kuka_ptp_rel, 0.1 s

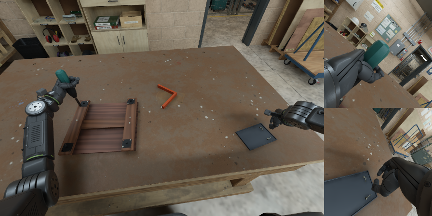R joints 80 90 -107 105 41 -49 80, 433 -527 57, -1 0 -100, 76 -65 -1, 4, tips 14 28 91, 15 51 92, 5 37 62, -8 34 56, -18 32 50. L joints 33 18 10 62 95 -40 4, 700 295 185, 50 -87 -1, -86 -50 -9, 0, tips 12 -38 97, 18 -23 95, 6 -33 65, -8 -32 64, -19 -31 62. Torso joints 682. Base. Camera 128 -12 589, 65 -8 -75, -12 -99 0

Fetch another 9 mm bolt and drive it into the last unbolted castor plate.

R: PTP_REL {A1 -0.36, A2 -0.81, A3 0.18, A4 0.04, A5 -0.12, A6 -2.84, A7 4.11}
R: GRIP(3.8)
